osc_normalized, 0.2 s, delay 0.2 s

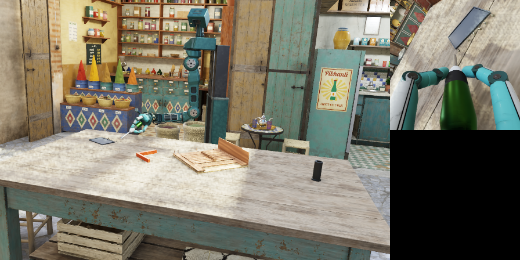R 471 120 71, 69 57 -44, -18 -46 -87, 25, tips 0 -19 151, 19 11 151, -18 11 151. Base. Camera 468 2332 605, -18 -96 -23, -98 17 5

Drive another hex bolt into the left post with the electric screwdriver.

[0.002, -0.003, -0.010, 0.005, 0.002, -0.011, 0.86, 0.000, 0.000, 0.000, 0.000, 0.000, 0.000, 0.000, 0.000, 0.000, 0.000, 0.000, 0.000]
